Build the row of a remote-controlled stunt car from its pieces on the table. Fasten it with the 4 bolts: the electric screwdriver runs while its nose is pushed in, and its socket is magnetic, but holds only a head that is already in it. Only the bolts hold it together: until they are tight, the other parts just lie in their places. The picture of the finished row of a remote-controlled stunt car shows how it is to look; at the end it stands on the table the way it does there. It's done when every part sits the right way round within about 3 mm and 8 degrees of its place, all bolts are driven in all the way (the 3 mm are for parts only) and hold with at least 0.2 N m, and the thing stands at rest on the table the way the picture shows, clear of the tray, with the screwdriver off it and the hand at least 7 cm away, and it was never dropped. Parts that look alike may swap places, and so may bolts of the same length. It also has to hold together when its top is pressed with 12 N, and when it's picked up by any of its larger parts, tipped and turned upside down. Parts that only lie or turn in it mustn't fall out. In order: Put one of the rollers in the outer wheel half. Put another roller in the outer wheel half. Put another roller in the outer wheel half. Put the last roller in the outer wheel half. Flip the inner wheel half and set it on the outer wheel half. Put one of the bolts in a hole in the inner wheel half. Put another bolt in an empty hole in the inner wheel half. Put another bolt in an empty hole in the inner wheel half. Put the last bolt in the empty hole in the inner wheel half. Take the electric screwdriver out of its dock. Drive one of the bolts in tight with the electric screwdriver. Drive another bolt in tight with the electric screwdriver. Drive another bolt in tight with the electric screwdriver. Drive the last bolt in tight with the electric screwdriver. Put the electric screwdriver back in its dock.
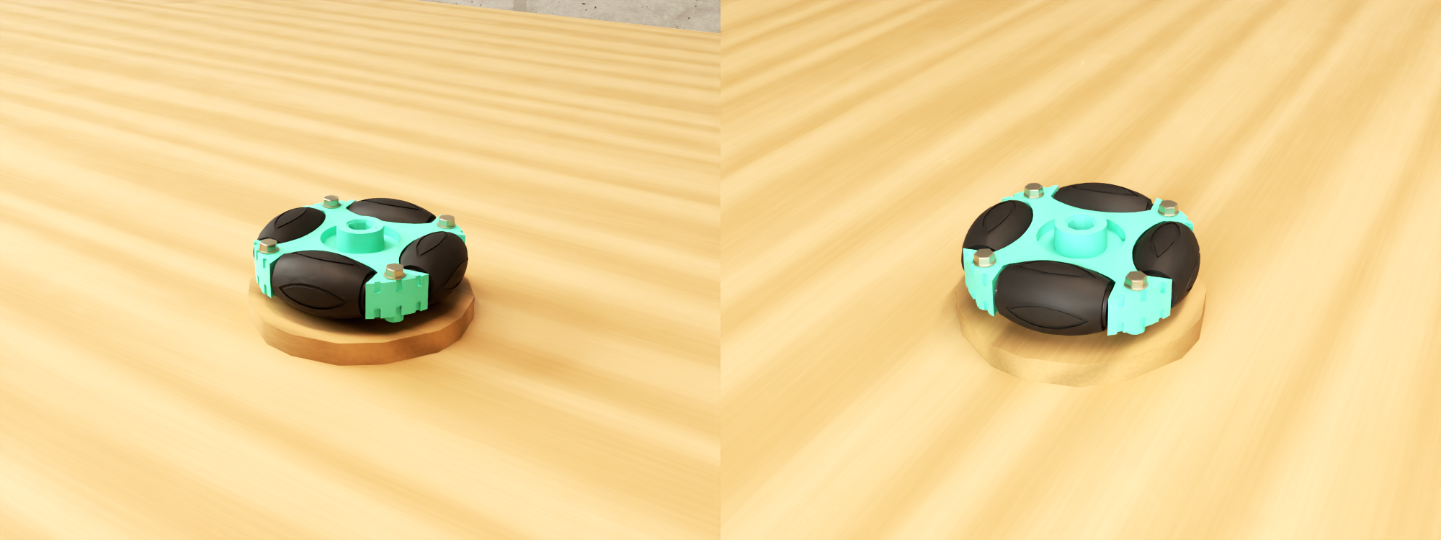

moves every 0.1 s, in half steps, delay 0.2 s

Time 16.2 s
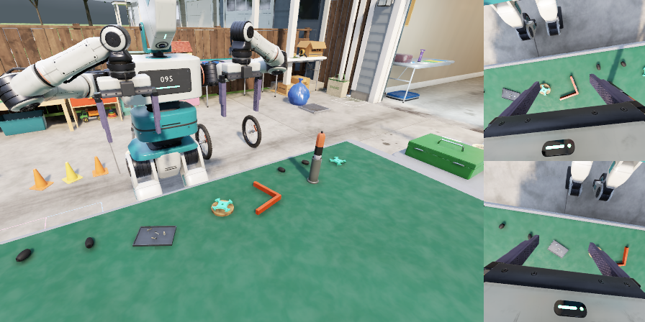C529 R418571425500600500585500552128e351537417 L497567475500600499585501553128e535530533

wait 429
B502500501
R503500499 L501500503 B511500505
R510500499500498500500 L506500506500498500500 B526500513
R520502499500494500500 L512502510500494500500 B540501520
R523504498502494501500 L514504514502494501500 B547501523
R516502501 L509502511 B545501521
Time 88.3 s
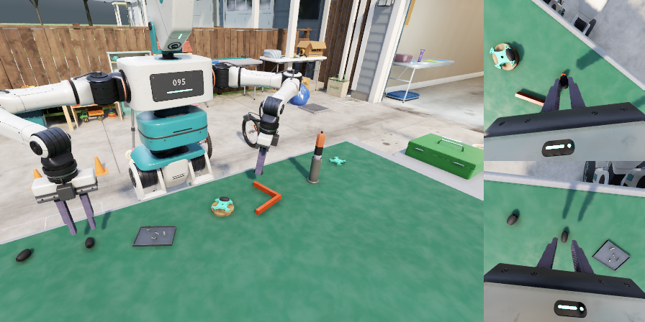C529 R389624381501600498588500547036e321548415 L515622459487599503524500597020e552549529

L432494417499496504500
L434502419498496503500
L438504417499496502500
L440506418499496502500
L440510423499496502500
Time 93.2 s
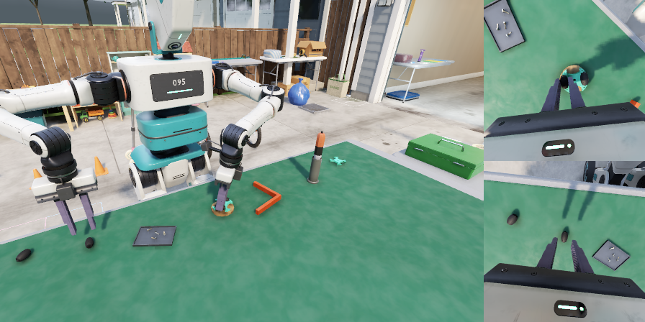C529 R389624381501600498588500547036e321548415 L482632418482598503518501598020e527556483

L501504498498500496500
L501504498497500490500
L500502500498502486500
L500502500498500483500
L499502502497500485500
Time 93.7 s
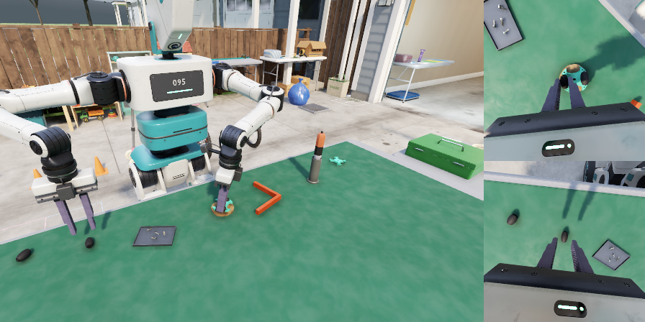C529 R389624381501600498588500547036e321548415 L483633418487599501518501598020e526555482

L499502502497500488500
L499504502499500492500
L497502500501500496500
hold
hold
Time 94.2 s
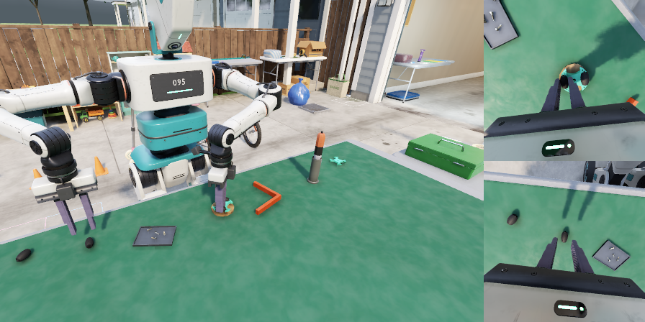C529 R389624381501600498588500547036e321548415 L482634418498600499518501598020e524553480

hold
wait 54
L500502500498500499514
L500502500498500499508
hold
hold
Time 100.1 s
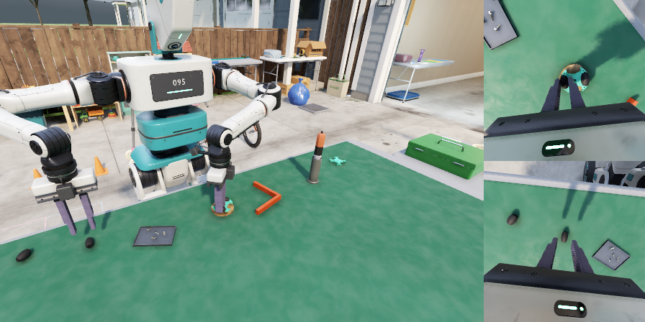C529 R389624381501600498588500547036e321548415 L482634418500600499518501598020e524553480

hold
hold
R500504500 L502492501
R500520500 L503472500
R500532500 L511454506
R500534500 L532448527502494501500
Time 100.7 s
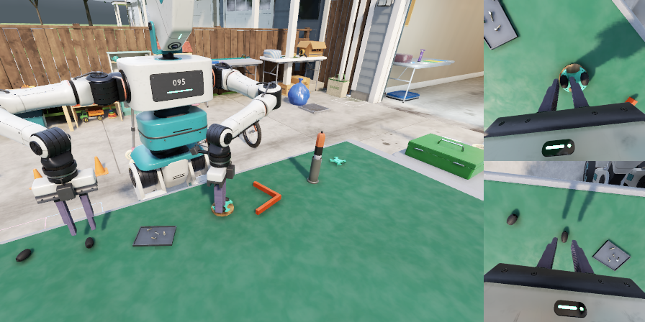C529 R389625381501600498588500547036e321548415 L482633418500600499518501598028e524553480

R501526498 L552452550502488501500
L565462566500484500500
R500502500 L568474575501478498500
R500500500 L568482575503472500500
L569486574502468501508
